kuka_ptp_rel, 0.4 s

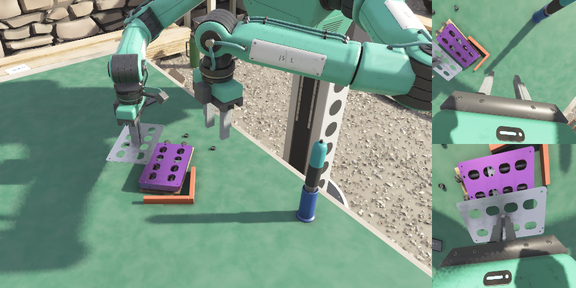R joints 62 10 -70 77 -120 96 -77, 629 9 872, 0 0 -100, 68 73 0, 7. L joints 83 56 -77 107 88 -97 51, 561 301 1041, -1 -1 -100, 0 100 -1, 44. Torso joints 670. Base. Camera 975 887 1527, -46 -66 -59, -82 57 0

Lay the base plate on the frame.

R: PTP_REL {A1 -0.61, A2 -0.45, A3 -0.49, A4 0.68, A5 -0.45, A6 -0.19, A7 1.17}
R: GRIP(0.0)
